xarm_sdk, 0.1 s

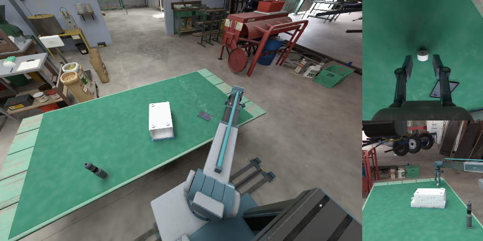R 487 -570 44, 2 2 -100, -64 77 0, 42. Base. Head -28 50. Camera 23 133 806, 57 -31 -76, -47 -88 0
arm.set_servo_cartesian([486.6, -570.3, 44.4, 179.8, 2.0, -140.2])
arm.set_gripper_position(371)
base.move(0.0, 0.0, 0.0)
head.move(-28.2, 49.5)

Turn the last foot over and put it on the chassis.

arm.set_servo_cartesian([488.9, -568.2, 44.4, 180.0, -9.2, -140.2])
